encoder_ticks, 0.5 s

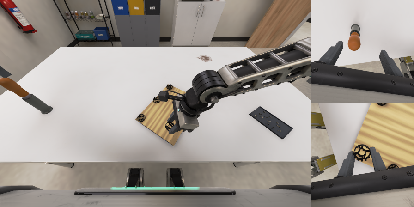R joints 106 38 -119 133 -95 50 2, 294 -63 85, 0 30 -96, 100 2 0, 37. L joints 123 71 -116 64 -80 101 -28, 424 548 239, -1 -7 -100, -34 -94 7, 86. Torso joints 346. Base. Head 0 52. Camera 115 0 452, 62 0 -79, 0 -100 0
3249,2479,691,3565,966,2621,2075,37,3452,2859,732,2777,1142,3199,1724,86,346,0,0,2048,2047,2640

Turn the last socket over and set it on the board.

3277,2320,652,3551,972,2707,1694,27,3441,2856,724,2757,1103,3177,1664,86,343,0,0,2048,2048,2639
